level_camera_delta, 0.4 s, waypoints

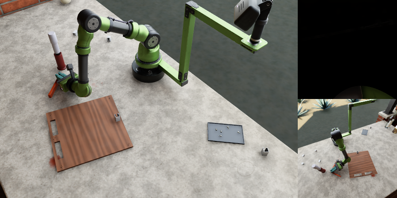R -443 933 1008, -69 24 68, -70 0 -71, 6. Camera 970, 0 74 68, 100 0 0

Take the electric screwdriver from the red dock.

R499500501500500500514
